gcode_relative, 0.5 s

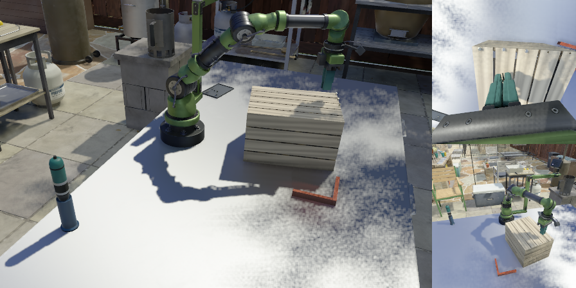R 489 135 241, 0 0 -100, 42 -91 0, 6. Camera 542 -1176 745, -28 81 -51, 94 34 3

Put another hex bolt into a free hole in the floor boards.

G91 G1 X18.8 Y-63.8 Z-24.0 A-0.1 B-0.1 C-12.5 S0.0
